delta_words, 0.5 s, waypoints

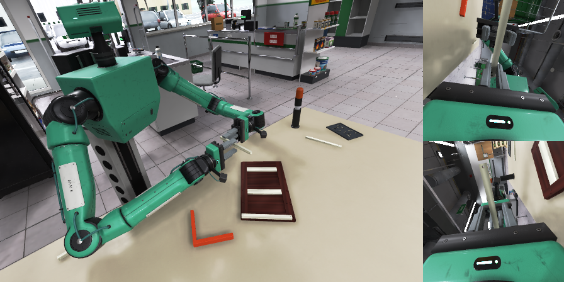R 36 480 678, 75 0 66, 0 100 0, 38. L 11 478 739, -75 0 -66, 0 -100 0, 12. Base. Camera 643, -6 55 83, 99 11 0

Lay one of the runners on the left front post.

R up 1 close 38 L right 0 close 11
